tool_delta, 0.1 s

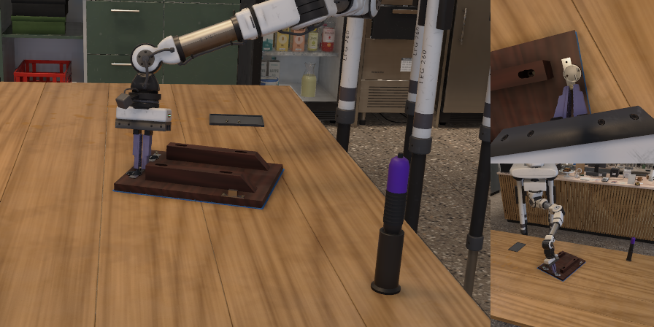R -198 560 1674, -2 97 -24, -98 3 19, 6. Base. Camera 591, 1 31 95, 100 -5 0

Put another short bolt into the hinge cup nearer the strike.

R499500504500500500494 B500500500
